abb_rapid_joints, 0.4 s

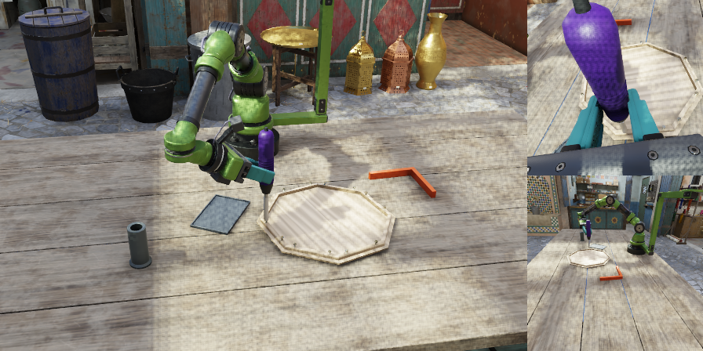R joints 20 48 -5 74 -89 -134 -93, 419 -32 916, -30 81 -51, 94 35 0, 33. Camera 1481 -205 1527, -86 14 -50, 16 99 1
MoveAbsJ [20.3,47.7,-4.6,73.9,-88.5,-133.9,-93.1], vmax, fine, tool0;
g_MoveTo 33.4;

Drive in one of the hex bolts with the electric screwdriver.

MoveAbsJ [19.9,48.0,-5.2,74.1,-89.1,-133.1,-94.1], vmax, fine, tool0;
g_MoveTo 0.5;
